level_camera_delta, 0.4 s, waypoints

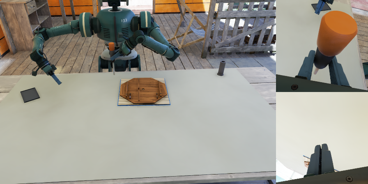R -515 694 1163, 56 80 -23, -32 46 83, 2. L -164 544 1214, -80 60 0, -1 -1 100, 29. Base. Camera 793, -1 55 83, 100 1 0

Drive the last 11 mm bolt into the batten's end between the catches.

R594490512512509464499 L453482462500478501471 B500500500
